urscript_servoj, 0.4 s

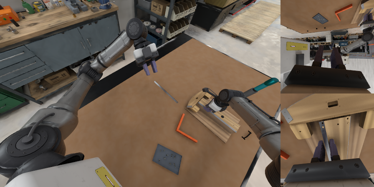R joints 89 14 -121 51 113 -64 130, 680 -158 63, 1 5 -100, 99 -16 0, 17. L joints 61 43 -35 101 120 -100 -63, 473 197 339, -30 -71 -64, 85 -50 16, 24. Torso joints 285. Base. Head 40 60. Camera 211 43 658, 38 32 -87, 64 -77 0
servoj([1.5542, 0.2525, -2.1133, 0.8878, 1.9653, -1.1171, 2.2772]) # right
rq_move(208) # right
servoj([1.0630, 0.7468, -0.6052, 1.7580, 2.0871, -1.7459, -1.0966]) # left
rq_move(189) # left
set_torso([0.285])
set_base([0.000, 0.000, 0.0000])
set_head([0.6965, 1.0475])

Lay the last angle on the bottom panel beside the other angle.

servoj([1.5751, 0.2531, -2.1112, 0.8978, 1.9645, -1.1448, 2.2948]) # right
rq_move(207) # right
set_base([0.000, 0.000, 0.0003])
set_head([0.6948, 1.0478])
